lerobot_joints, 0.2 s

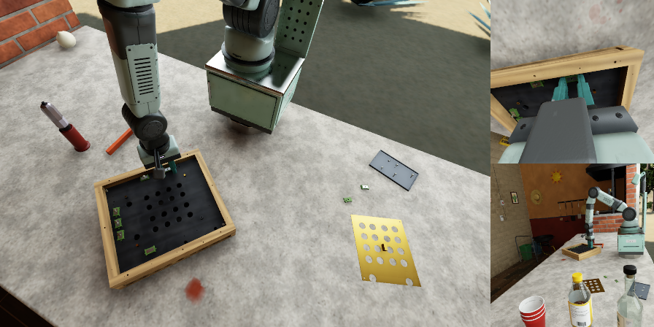R joints 4 48 -6 122 18 11 102, 381 -97 60, -1 -2 -100, -80 60 0, 22. Camera 604 231 644, -51 -19 -84, -44 89 6
{"j1.pos": 4.2, "j2.pos": 48.4, "j3.pos": -6.0, "j4.pos": 122.0, "j5.pos": 17.9, "j6.pos": 11.1, "j7.pos": 101.6, "grip.pos": 24}

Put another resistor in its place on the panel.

{"j1.pos": 4.3, "j2.pos": 48.8, "j3.pos": -5.9, "j4.pos": 121.9, "j5.pos": 17.9, "j6.pos": 10.8, "j7.pos": 101.5, "grip.pos": 17}
